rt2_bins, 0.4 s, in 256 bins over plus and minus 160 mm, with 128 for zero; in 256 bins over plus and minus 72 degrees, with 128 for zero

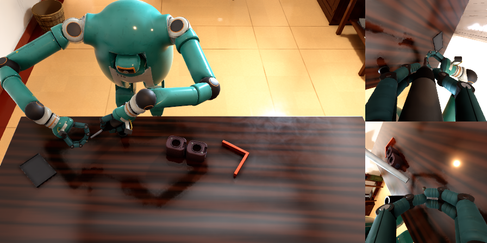R 497 -151 878, 6 70 -72, 59 -60 -53, 0, tips 0 -8 129, 12 5 130, -12 6 131. L 516 -37 997, -3 -70 -72, 30 -69 66, 24, tips 0 20 145, 12 -19 147, -12 -23 147. Base. Camera 1255 255 1935, -64 0 -77, -1 100 1

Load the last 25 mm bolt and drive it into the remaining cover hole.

0 128 128 128 128 128 128 255 128 128 128 128 129 129 128 128 128 128 128 128 128 128 128 239 128 128 128 128 128 128 128 128 128 128 128 128
